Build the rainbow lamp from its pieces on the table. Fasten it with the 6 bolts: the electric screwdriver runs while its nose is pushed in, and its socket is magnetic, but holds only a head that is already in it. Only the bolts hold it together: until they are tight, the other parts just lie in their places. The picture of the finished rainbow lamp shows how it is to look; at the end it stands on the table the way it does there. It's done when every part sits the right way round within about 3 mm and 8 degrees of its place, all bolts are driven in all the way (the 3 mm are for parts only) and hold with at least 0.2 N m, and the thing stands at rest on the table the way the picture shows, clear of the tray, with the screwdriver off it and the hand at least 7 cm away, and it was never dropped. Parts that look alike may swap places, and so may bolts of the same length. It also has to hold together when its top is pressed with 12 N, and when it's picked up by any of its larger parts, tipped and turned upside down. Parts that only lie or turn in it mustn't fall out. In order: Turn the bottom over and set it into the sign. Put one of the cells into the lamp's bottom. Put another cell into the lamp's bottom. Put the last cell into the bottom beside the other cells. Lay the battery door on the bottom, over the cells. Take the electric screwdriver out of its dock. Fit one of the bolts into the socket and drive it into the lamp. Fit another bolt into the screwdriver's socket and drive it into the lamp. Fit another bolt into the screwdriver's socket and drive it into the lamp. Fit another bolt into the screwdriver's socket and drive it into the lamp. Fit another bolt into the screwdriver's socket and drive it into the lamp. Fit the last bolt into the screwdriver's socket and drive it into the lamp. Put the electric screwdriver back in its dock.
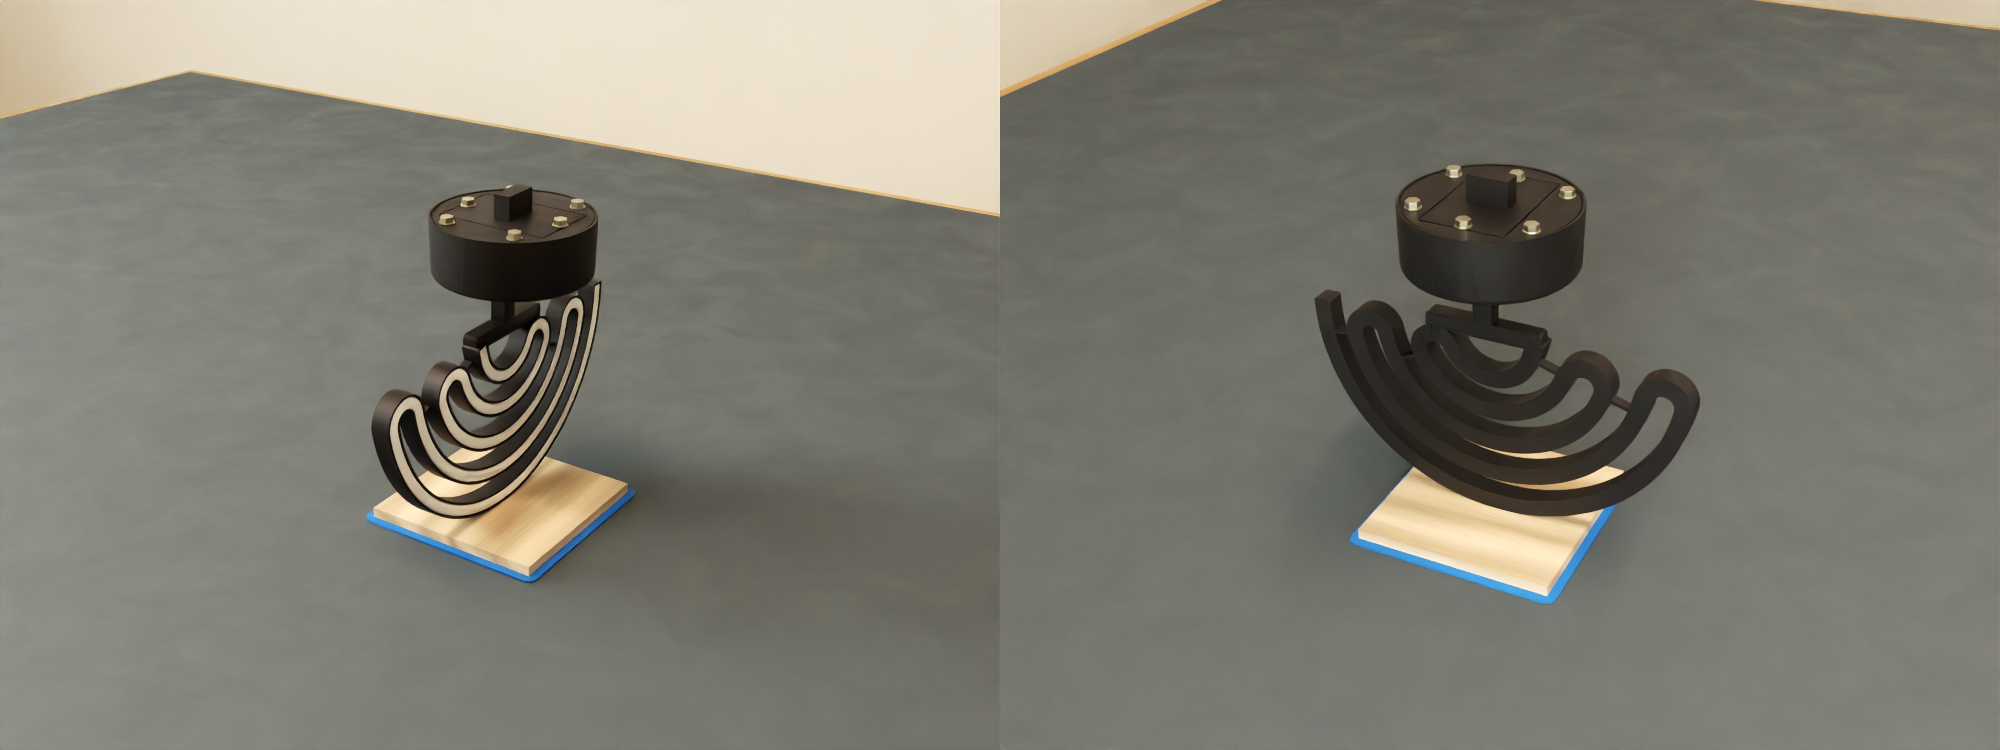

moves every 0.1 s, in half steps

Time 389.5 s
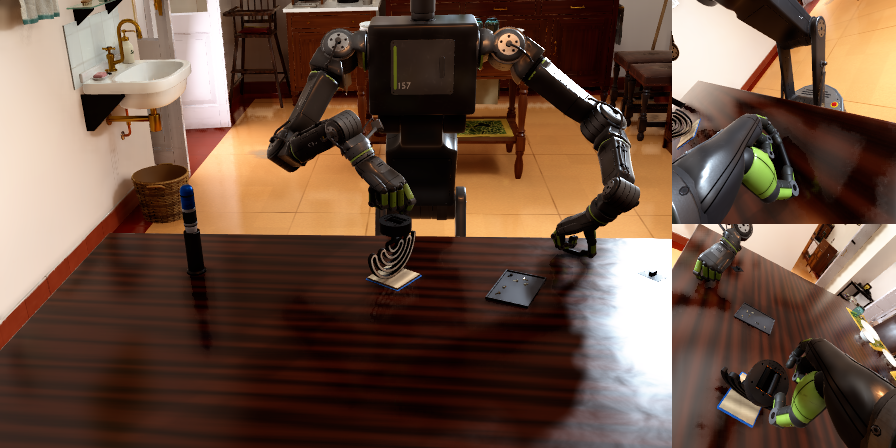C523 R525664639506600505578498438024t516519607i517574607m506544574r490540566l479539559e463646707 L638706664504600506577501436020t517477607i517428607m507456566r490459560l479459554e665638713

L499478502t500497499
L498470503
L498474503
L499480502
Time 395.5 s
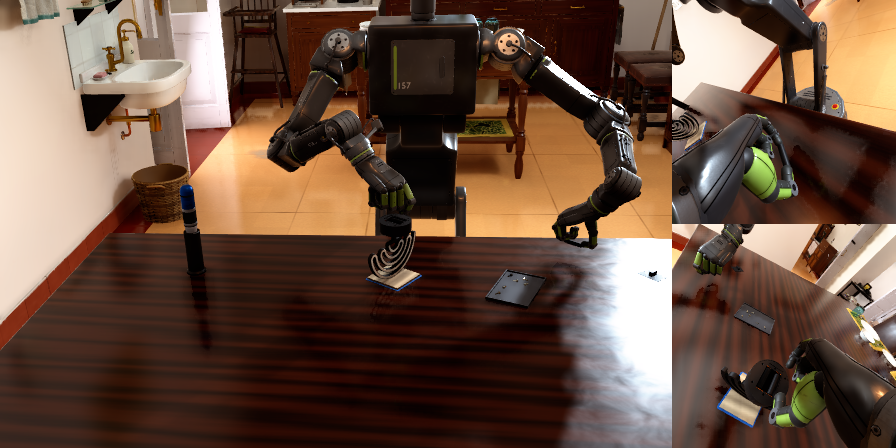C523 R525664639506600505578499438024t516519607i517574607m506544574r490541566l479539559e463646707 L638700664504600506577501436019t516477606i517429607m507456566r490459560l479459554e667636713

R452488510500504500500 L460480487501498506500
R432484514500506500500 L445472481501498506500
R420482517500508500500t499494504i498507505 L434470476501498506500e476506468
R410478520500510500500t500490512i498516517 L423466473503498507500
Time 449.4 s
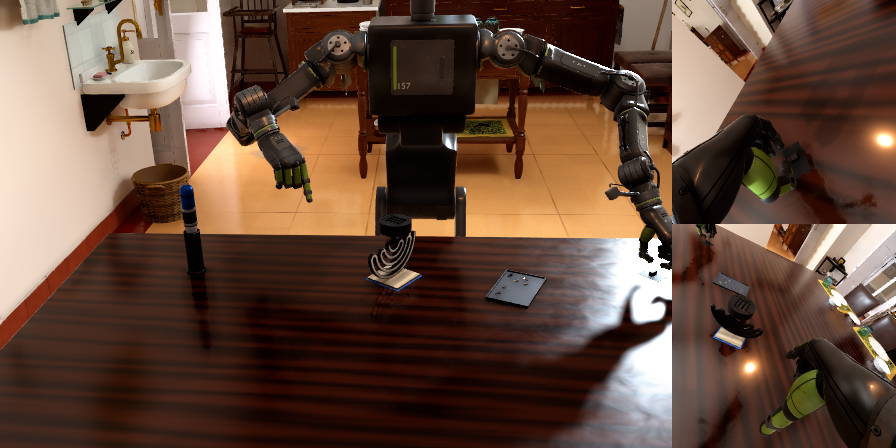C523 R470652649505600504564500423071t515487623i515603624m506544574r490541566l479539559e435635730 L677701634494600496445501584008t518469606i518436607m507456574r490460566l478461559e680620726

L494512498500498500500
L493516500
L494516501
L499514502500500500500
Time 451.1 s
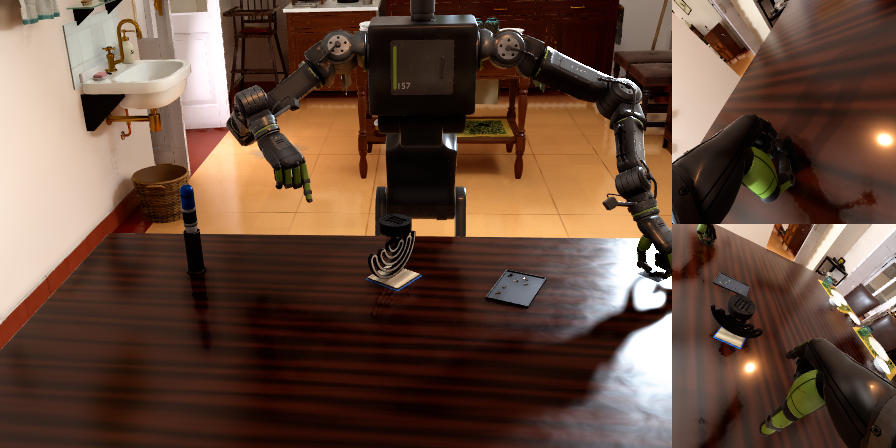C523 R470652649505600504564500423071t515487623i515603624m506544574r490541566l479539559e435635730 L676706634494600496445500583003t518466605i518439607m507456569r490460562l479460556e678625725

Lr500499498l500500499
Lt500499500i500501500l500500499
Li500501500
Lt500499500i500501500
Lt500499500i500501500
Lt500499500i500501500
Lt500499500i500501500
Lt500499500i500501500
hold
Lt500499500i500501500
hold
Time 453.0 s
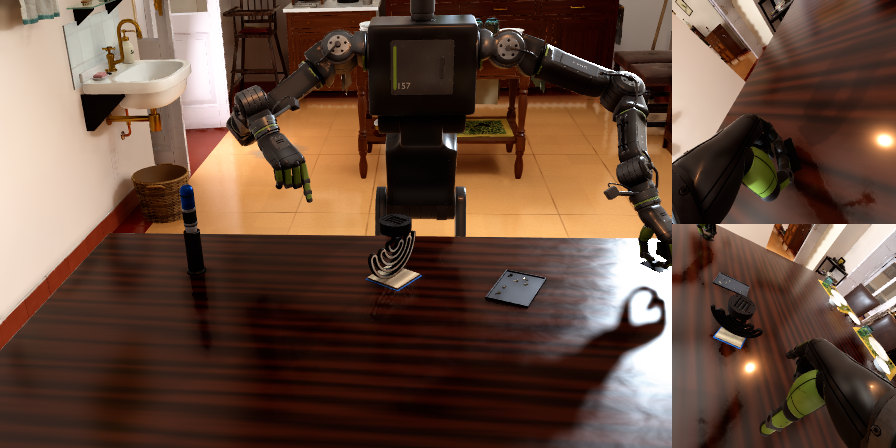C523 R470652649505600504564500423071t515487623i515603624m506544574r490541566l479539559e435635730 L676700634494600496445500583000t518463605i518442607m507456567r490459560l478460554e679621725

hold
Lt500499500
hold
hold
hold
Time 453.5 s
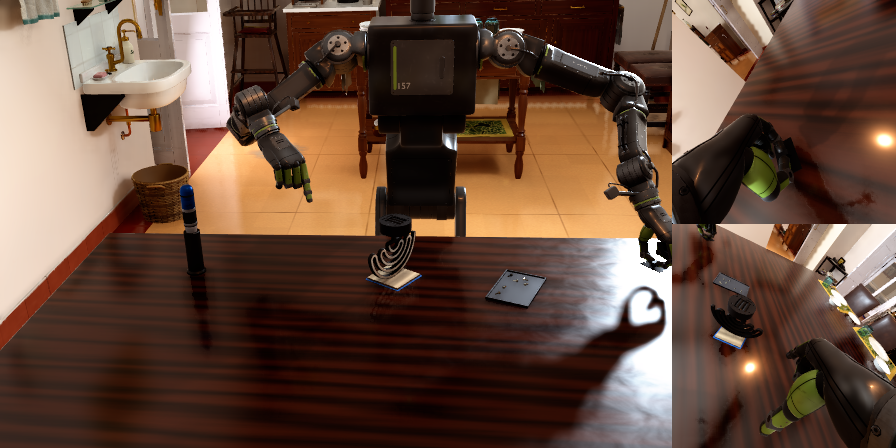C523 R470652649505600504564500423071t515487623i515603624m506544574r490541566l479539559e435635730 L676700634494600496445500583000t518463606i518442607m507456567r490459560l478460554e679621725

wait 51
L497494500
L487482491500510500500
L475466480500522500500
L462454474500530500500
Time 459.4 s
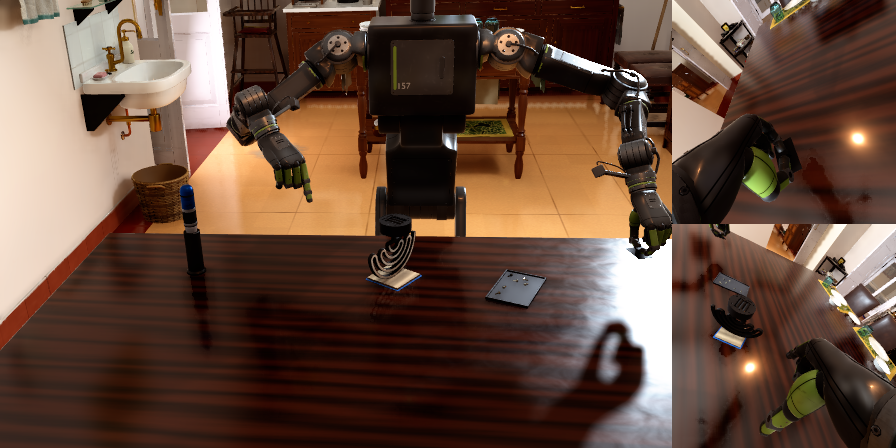C523 R470652649505600504564500423071t515487623i515603624m506544574r490541566l479539559e435635730 L660685624492600499481499598000t518463606i518442607m507456567r490459560l478460554e679618720

L422448468499548502500t501498499
L417450472499548502500e483504461
L414452477500548500500
L412456480500548500500
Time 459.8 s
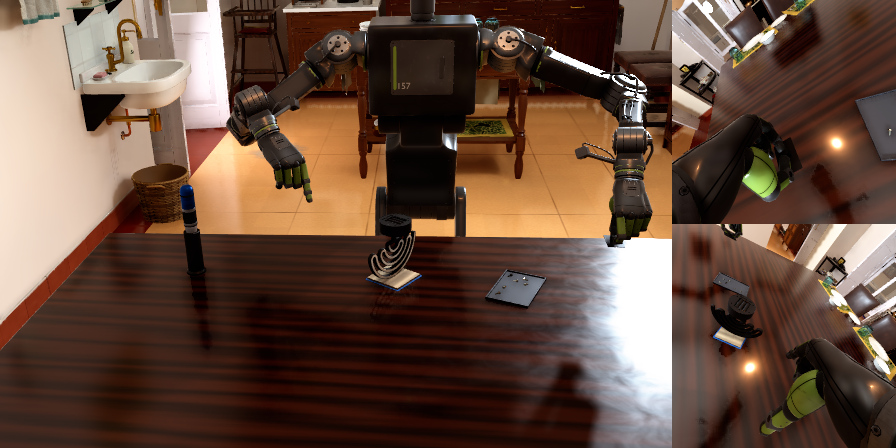C523 R470652649505600504564500423071t515487623i515603624m506544574r490541566l479539559e435635730 L642674617492600502517499598000t518462606i518442607m507456567r490459560l478460554e675619711

L408462482499548502500
L407464486499548502500
L408468489500548503500
L405470493500548503500
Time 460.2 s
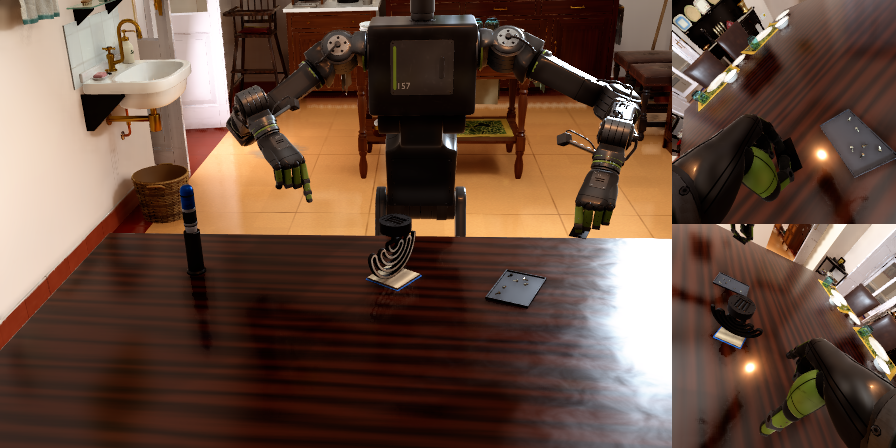C523 R470652649505600504564500423071t515487623i515603624m506544574r490541566l479539559e435635730 L622667613492600505552500585000t518462606i518442607m507456567r490459560l478460554e667623701

L405472497500548500500
L402476500500546500500
L402480505499546502500
L402482507499548502500t500499500
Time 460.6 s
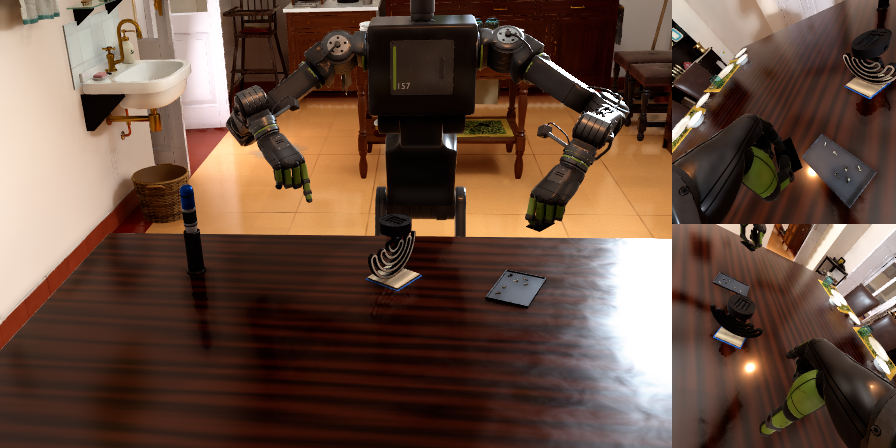C523 R470652649505600504564500423071t515487623i515603624m506544574r490541566l479539559e435635730 L600662613494600507579500561000t518462606i518442607m507456567r490459560l478460554e656625689

L404484509499546502500
L403486513500546503500
L404488519502548501500e432490455
L404490523500548500500
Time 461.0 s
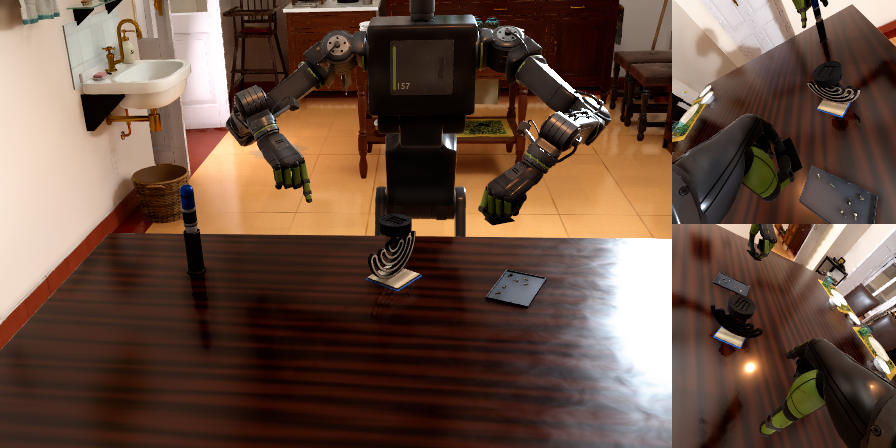C523 R470652649505600504564500423071t515487623i515603624m506544574r490541566l479539559e435635730 L578660616496599510596501528000t518463606i518442607m507456567r490459560l478460554e641624679

L404492526499546502500
L405496531499546502500
L406498534500548500500
L409498539500548500500t500498499
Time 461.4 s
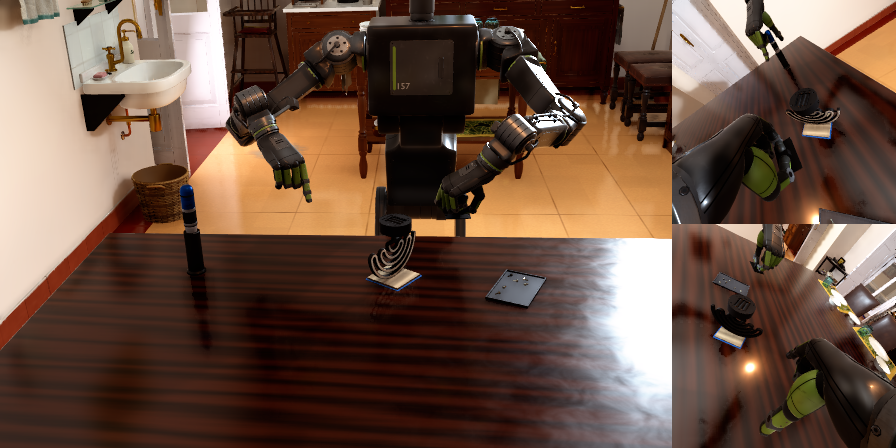C523 R469652649505600504564500423071t515487623i515603624m506544574r490541566l479539559e435635730 L557659622500599510600501492000t518463606i518442607m507456567r490459560l478460554e624622672

L413498544499546502500
L417500549499546502500
L422502553502546501500
L432508552502540501500
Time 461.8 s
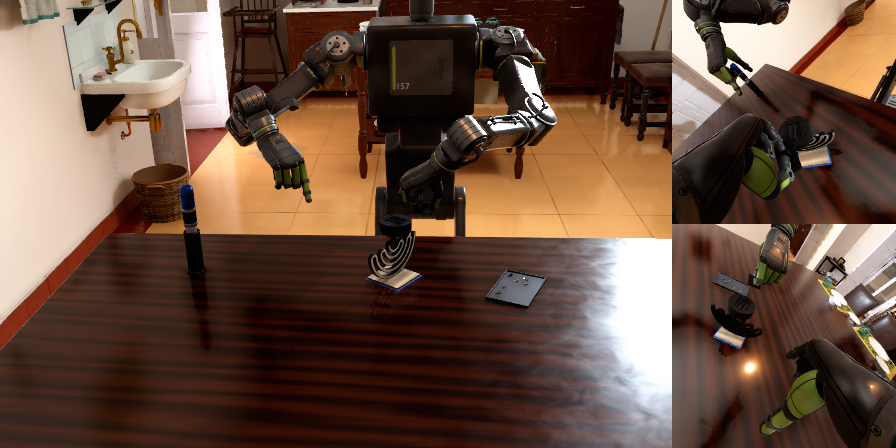C523 R469652649505600504564500423071t515487623i515603624m506544574r490541566l479539559e435635730 L538660632503599510590502457000t518462606i518442607m507456567r490459560l478460554e606621669

L444512546499534502500
L460512536499526502500
L475512529500518500500
L487510518500510500500
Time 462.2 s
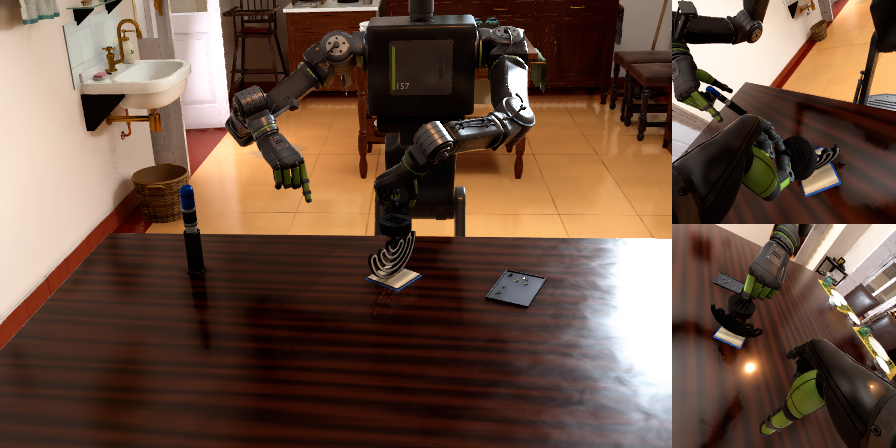C523 R469652649505600504564500423071t515487623i515603624m506544574r490541566l479539559e435635730 L528663640504599509579502439000t518462606i518442607m507456567r490459560l478460554e596621670

L497508508500504500500
hold
hold
hold
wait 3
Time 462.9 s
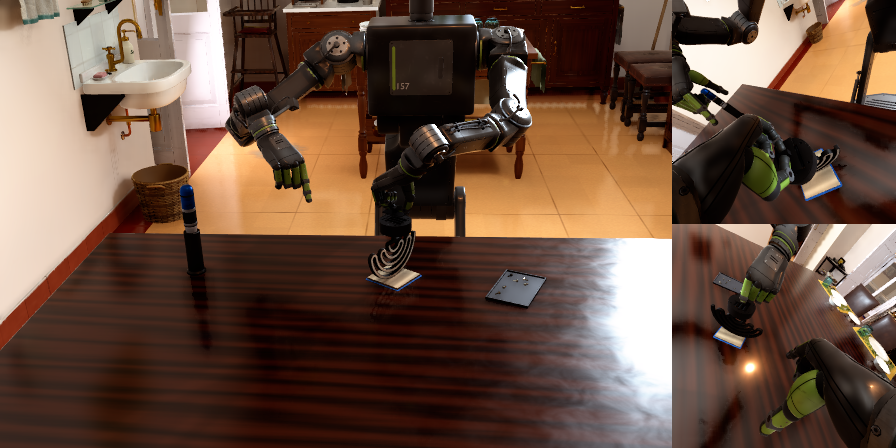C523 R469652649505600504564500423071t515487623i515603624m506544574r490541566l479539559e435635730 L527664641505599509578502438000t518462606i518442607m507456567r490459560l478460554e595621670

hold
hold
L502498504
Le497492498
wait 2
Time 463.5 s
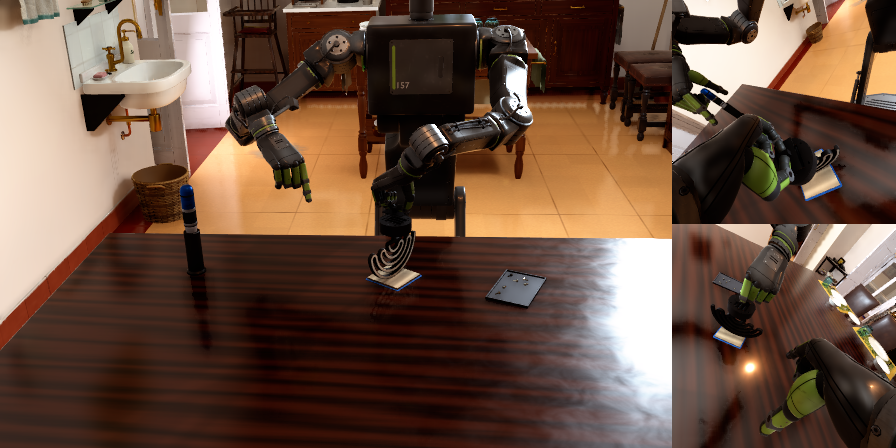C523 R469652649505600504564500423071t515487623i515603624m506544574r490541566l479539559e435634730 L527664641505599509578502438000t518462606i518442607m507456567r490459560l478460554e595621670

hold
hold
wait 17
Lt499499499
hold
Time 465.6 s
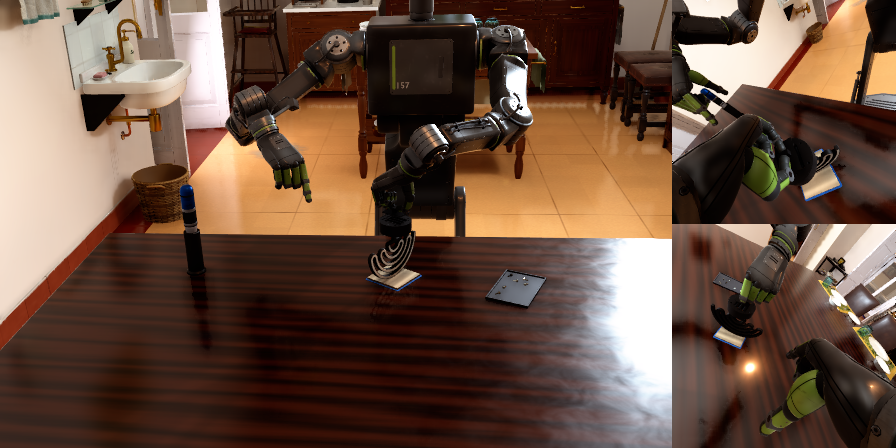C523 R469652649505600504564500423071t515487623i515603624m506544574r490541566l479539559e435634730 L527664641505599509578502438000t518462606i518442607m507456567r490459560l478460554e595621670

hold
Lt500499500
hold
hold
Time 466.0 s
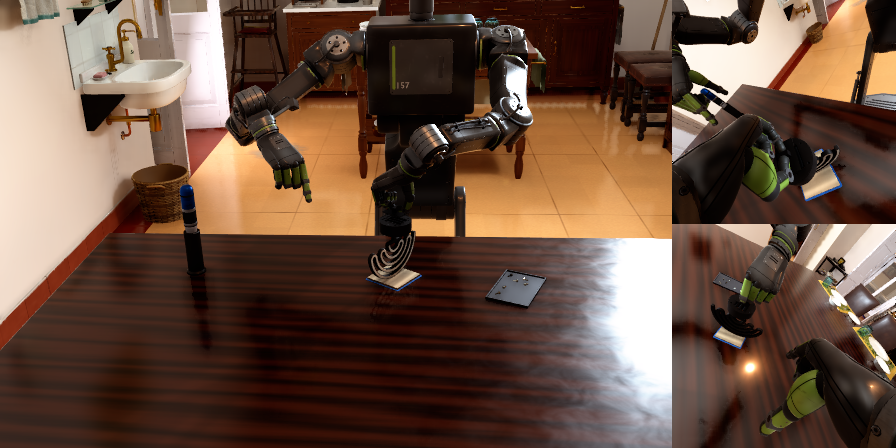C523 R469652649505600504564500423071t515487623i515603624m506544574r490541566l479539559e435634730 L527664641505599509578502438000t517463606i518442607m507456567r490459560l478460554e595621670

hold
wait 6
Lt501498499
hold
hold
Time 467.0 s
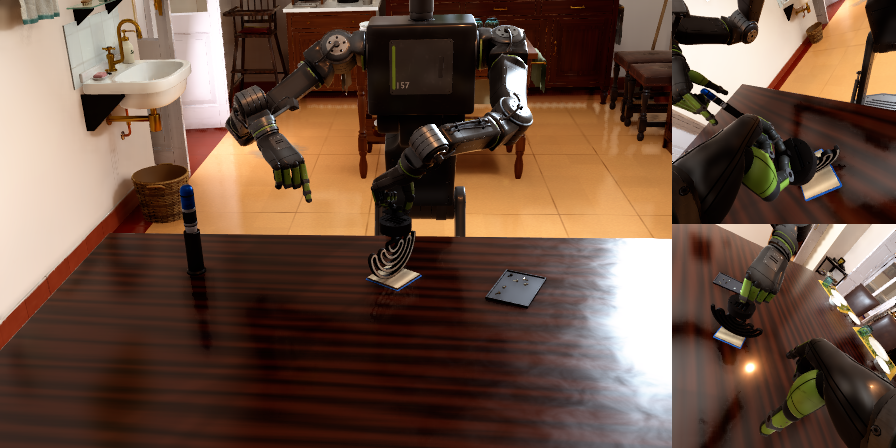C523 R469652649505600504564500423071t515487623i515603624m506544574r490541566l479539559e435634730 L527664641505599509578502438000t518462606i518442607m507456567r490459560l478460554e595621670

hold
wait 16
Lt500499500
hold
hold
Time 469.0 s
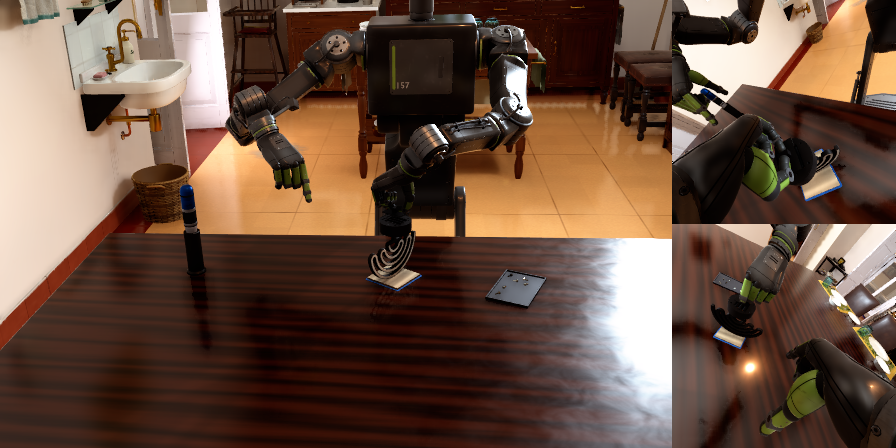C523 R469652649505600504564500423071t515487623i515603624m506544574r490541566l479539559e435634730 L527664641505599509578502438000t518462606i518442607m507456567r490459560l478460554e595621670

hold
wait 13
Lt500498499
hold
hold
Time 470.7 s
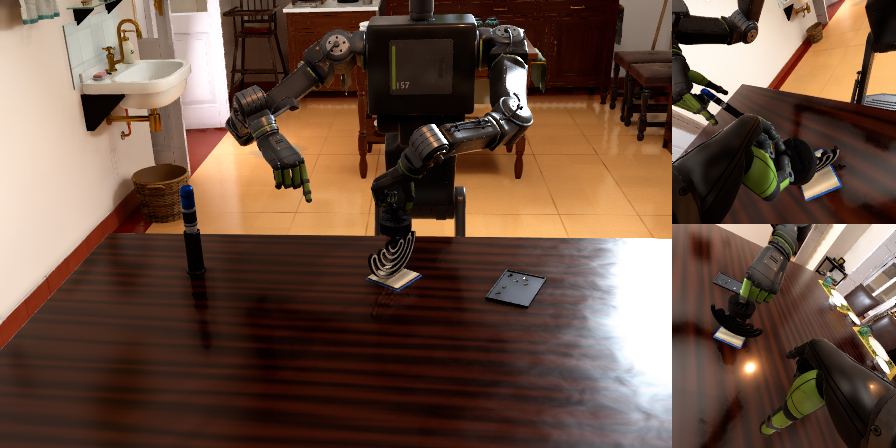C523 R469652649505600504564500423071t515487623i515603624m506544574r490541566l479539559e435634730 L527664641505599509578502438000t518462606i518442607m507456567r490459560l478460554e595621670

hold
hold
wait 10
L502498501499502502500
L502504501498502510500
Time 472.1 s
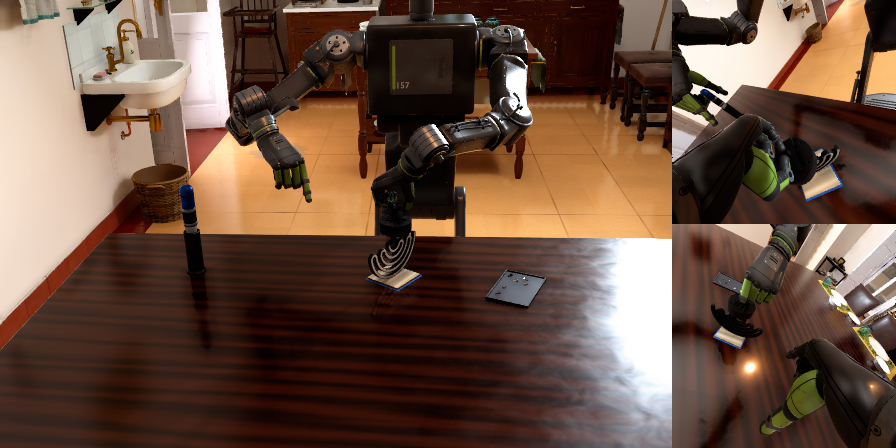C523 R469652649505600504564500423071t515487623i515603624m506544574r490541566l479539559e435634730 L527664641503600509578503437000t518462606i518442607m507456567r490459560l478460554e595621670

L500510503497504518500
L502514504497504518500
L502514504497502515500
L503512502500502507500
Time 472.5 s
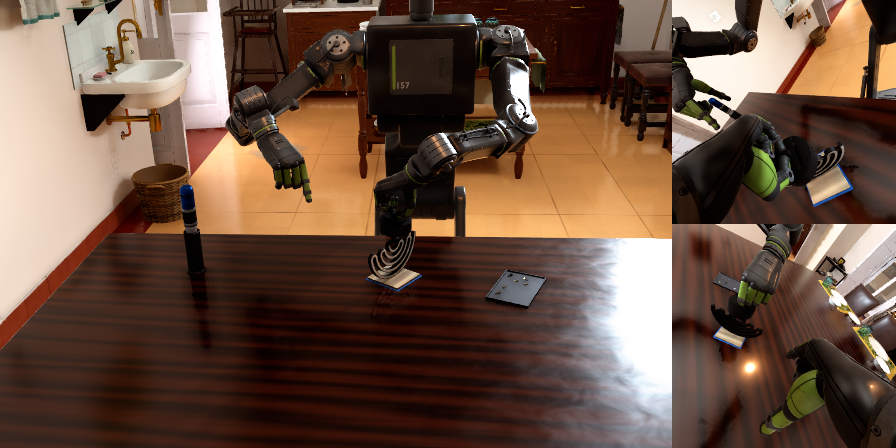C523 R469652649505600504564500423071t515487623i515603624m506544574r490541566l479539559e435634730 L526668641492599507575511435000t518462606i518442607m507456567r490459560l478460554e599625672

L502506501
L502502501503500500500
hold
L504498501501500498500
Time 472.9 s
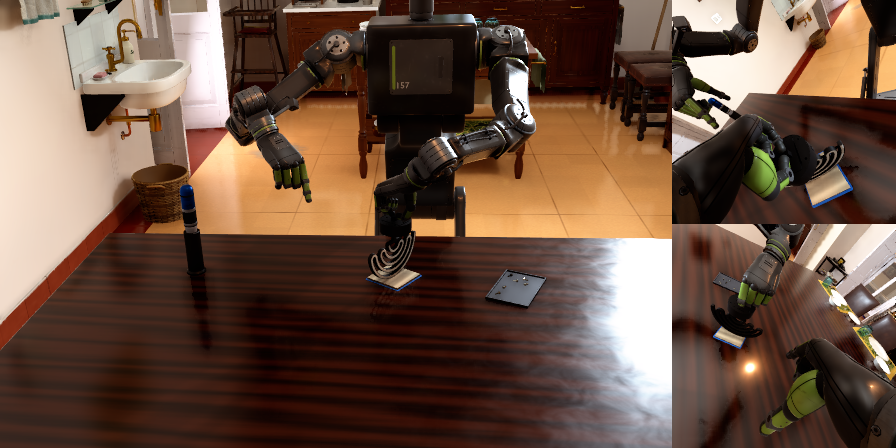C523 R469652649505600504564500423071t515487623i515603624m506544574r490540566l479539559e435634730 L526668641492599509575512435000t518462605i519443607m507456567r490459560l478460554e598625672

L504500501502500497500
L504502501499500494500
L503502502497500493500
L503502502497500493500i500502500
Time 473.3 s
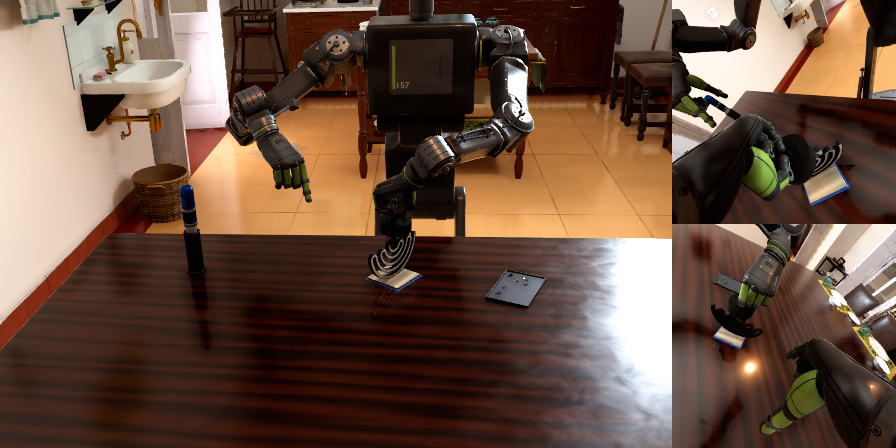C523 R469652649505600504564500423071t515487623i515603624m506544574r490540566l479539559e435634730 L526669641496600508576508435000t518462605i519443607m507456567r490459560l478460554e596624672

L503502502498500496500
Lt500501500i500501500m499500501r500500501l501500501
Lt500504501i500498500m499501504r500501504l501501503
Lt500505501i499496500m499500506r500501506l501501504
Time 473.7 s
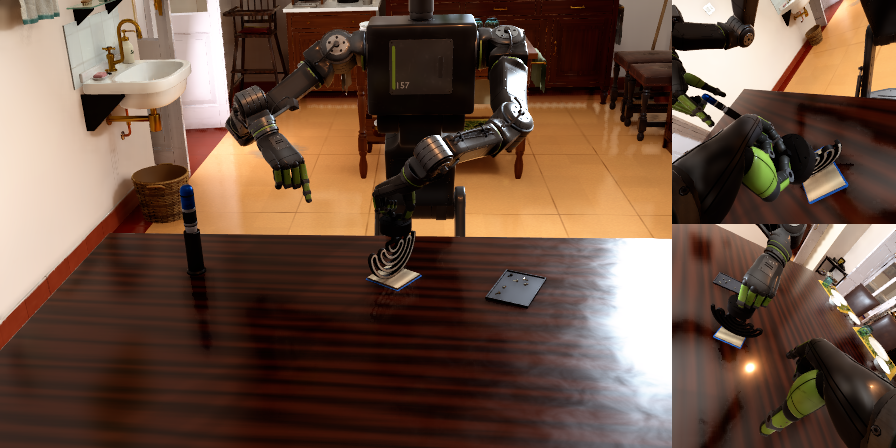C523 R469652649505600504564500423071t515487623i515603624m506544574r490540566l479539559e435634730 L527669641497600508576507435000t518464606i519442607m506457570r490459562l478460556e596624671

Lt500505501m500500506l501501504
hold
hold
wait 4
L502496501
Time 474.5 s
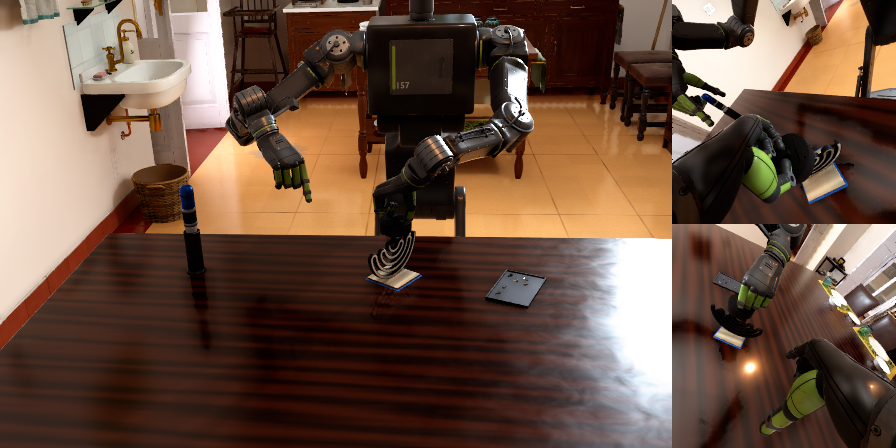C523 R469652649505600504564500423071t515487623i515603624m506544574r490540566l479539559e435634730 L527669641497600508576507435005t518468606i518439607m506456574r490460566l479461559e596624672

L503494502
L504494501
L506496499
L507498497
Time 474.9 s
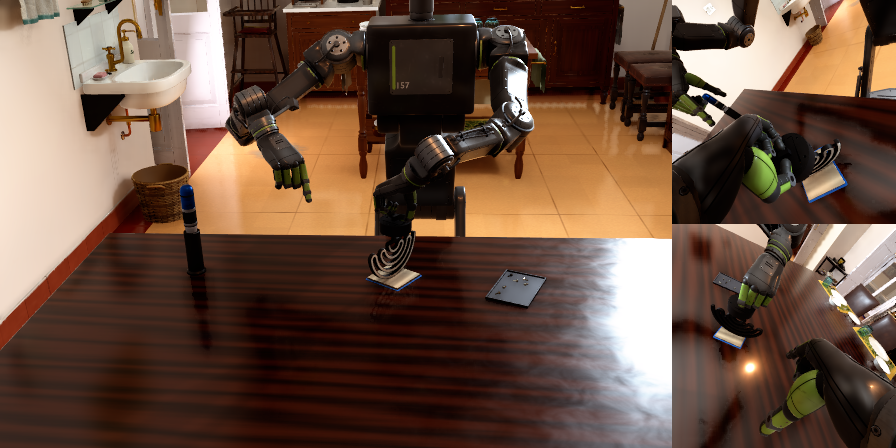C523 R469652649505600504564500423071t515487623i515603624m506544574r490540566l479539559e435634730 L527669640497600508576507435005t518468606i518439608m506456574r490460566l479461559e596624671

hold
hold
L500498503
L497496505
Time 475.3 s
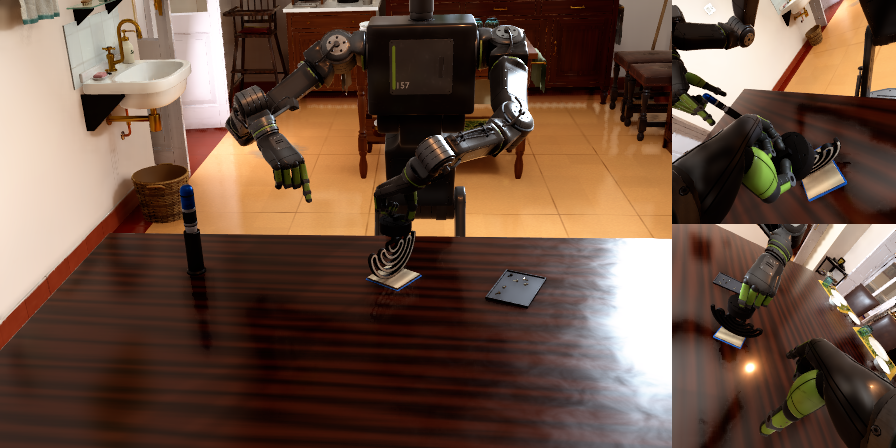C523 R469652649505600504564500423071t515487623i515603624m506544574r490540566l479539559e435634730 L527669640497600508576507435005t518468606i518439607m506456574r490460566l479461559e596624671

L491496503
L488496496
L489496488e475476494
L494496484
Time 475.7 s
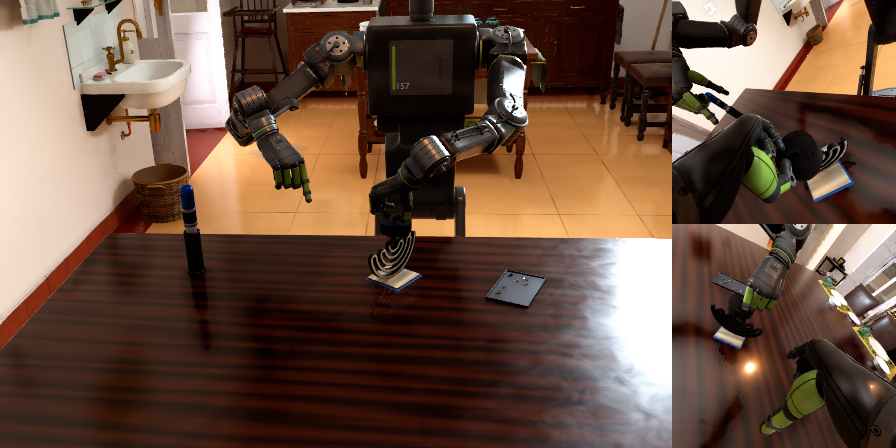C523 R469652649505600504564500423071t515487623i515603624m506544574r490540566l479539559e435635730 L524668638497600508576507435005t518468606i518439607m506456574r490460566l479461559e592621671

L501498484
L509498487e485480497
L515500493
L513498499
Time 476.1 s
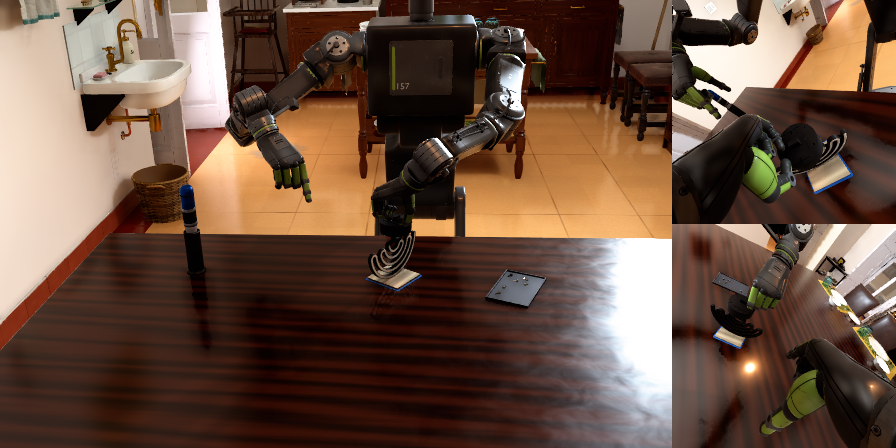C523 R469652649505600504564500423071t515487623i515603624m506544574r490540566l479539559e435635730 L526669635497600508576507435005t518468606i518439607m506456574r490460566l479461559e590618670

L510500507e509496497
L507498507
L505498506
L503498507
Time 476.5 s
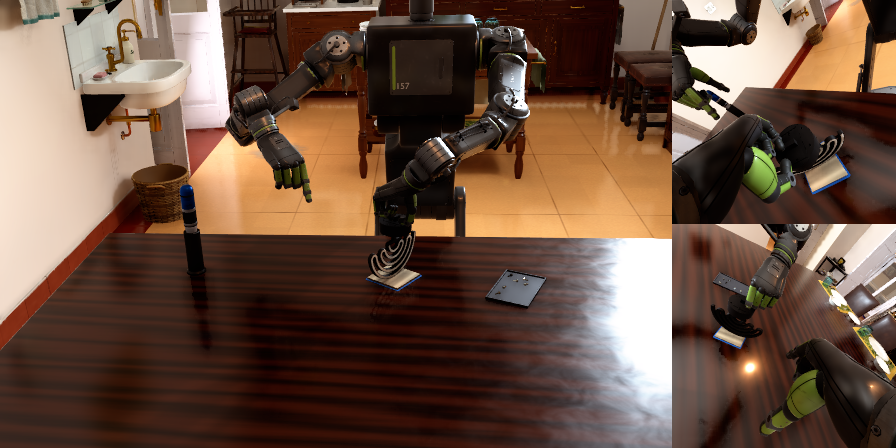C523 R469652649505600504564500423071t515487623i515603624m506544574r490540566l479539559e435635730 L527669636497600508576507435005t518468606i518439607m506456574r490460566l479461559e593618669

hold
L502496501
L500494500
L500484500e493484495
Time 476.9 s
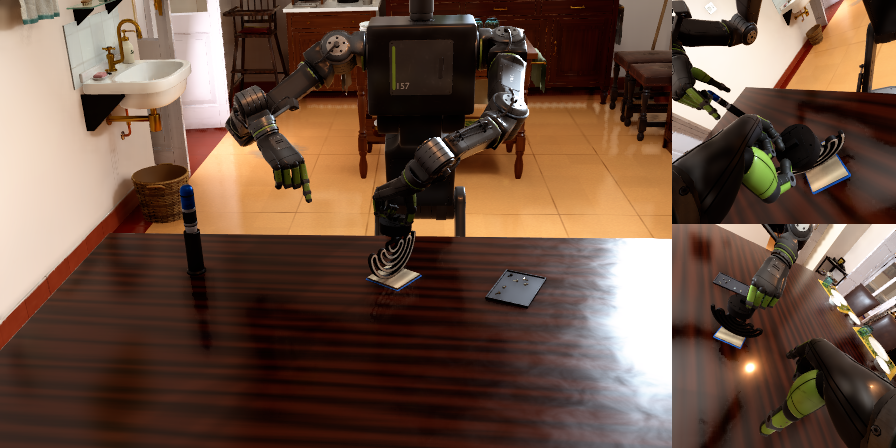C523 R469652649505600504564500423071t515487623i515603624m506544574r490540566l479539559e435635730 L526668636497600508576507435005t518468606i518439607m506456574r490460566l479461559e592617669

L502476501
L503472500
L503474502
L502482504
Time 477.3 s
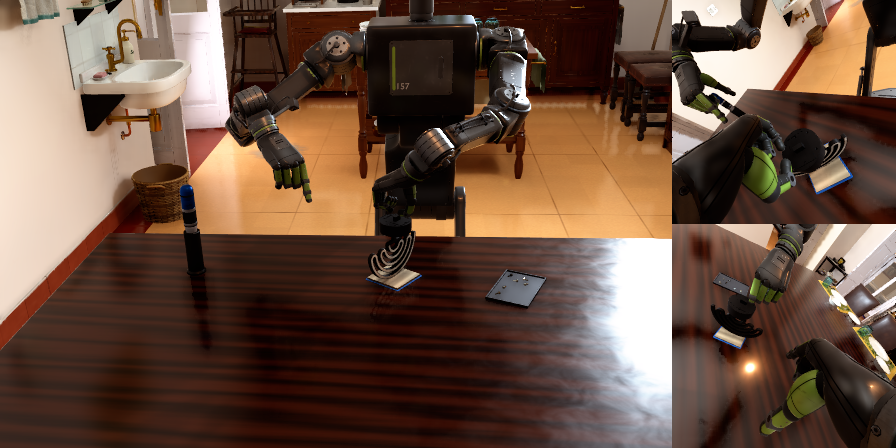C523 R469652649505600504564500423071t515487623i515603624m506544574r490540566l479539559e435635730 L526663635497600508576507435005t518468606i518439607m506456574r490460566l479461559e593614668

hold
hold
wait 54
L502496504
L504496515
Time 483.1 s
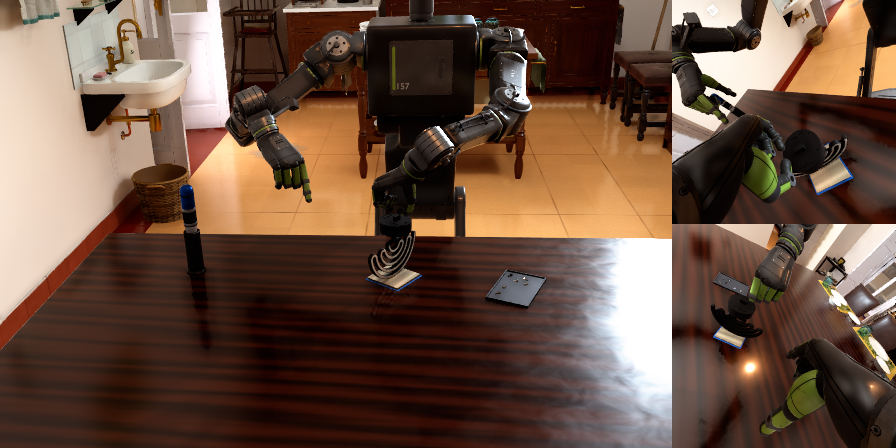C523 R469652649505600504564500423071t515487623i515603624m506544574r490540566l479539559e435635730 L526663636497600508576507435005t518468606i518439607m506456574r490460566l479461559e593614668

L509498526
L509502528
L507508525e520506499
L505512513
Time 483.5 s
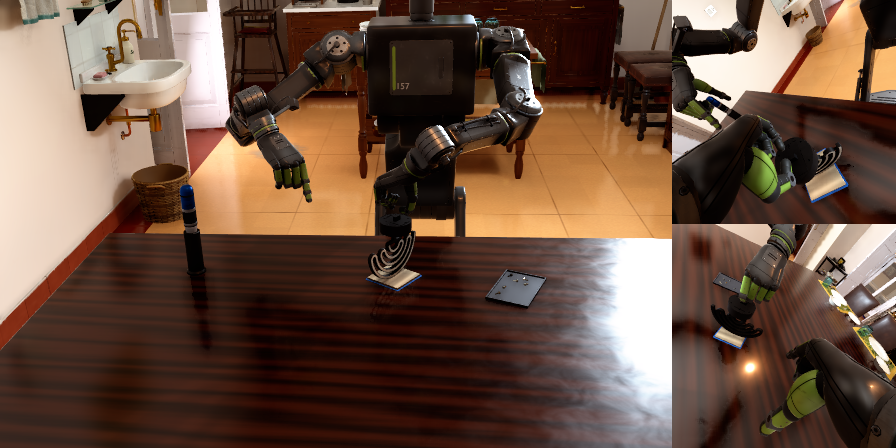C523 R470652649505600504564500423071t515487623i515603624m506544574r490540566l479539559e435635730 L527664641497600507576507435005t518468606i518439607m506456574r490460566l479461559e600617668

L502516504
L500518503
L502516504
L502510504
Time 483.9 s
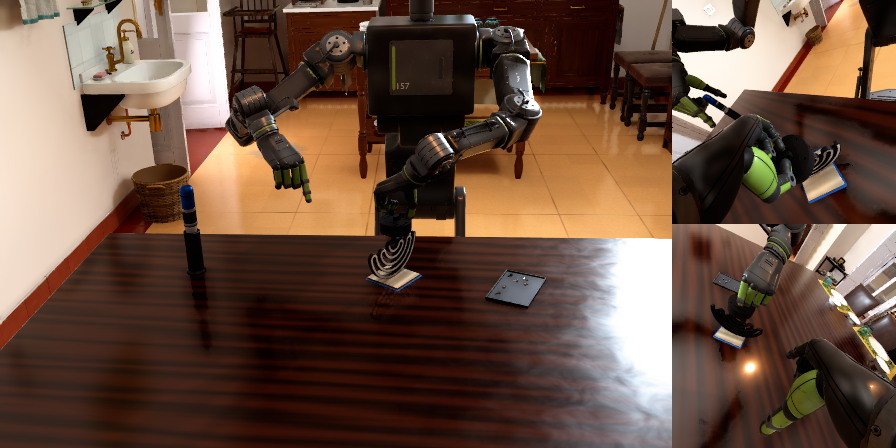C523 R469652649505600504564500423071t515487623i515603624m506544574r490540566l479539559e435635730 L527668641497600508576507435005t518468606i518439607m506456574r490460566l479461559e600619669

L501502506
L498498506
hold
L498498506
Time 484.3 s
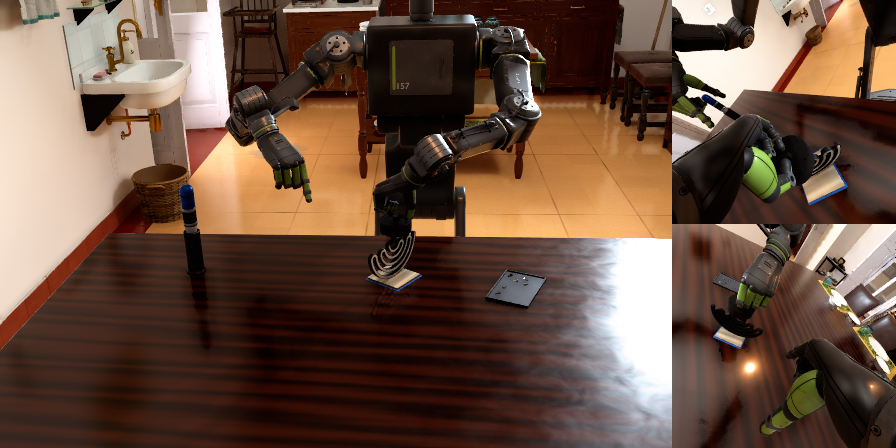C523 R469652649505600504564500423071t515487623i515603624m506544574r490540566l479539559e435635730 L527669641497600508576507435005t518468606i518439607m506456574r490460566l479461559e599619669

L498498506
hold
L499494504
L501486506
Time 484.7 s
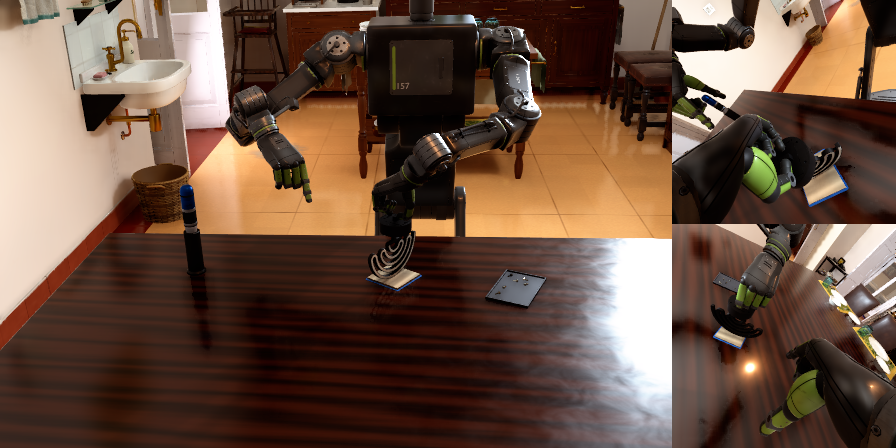C523 R469652649505600504564500423071t515487623i515603624m506544574r490540566l479539559e435635730 L526668642497600508576507435005t518468606i518438608m506456574r490460566l479461559e599619669

L502478504
L502472501
L500472503
L502482504
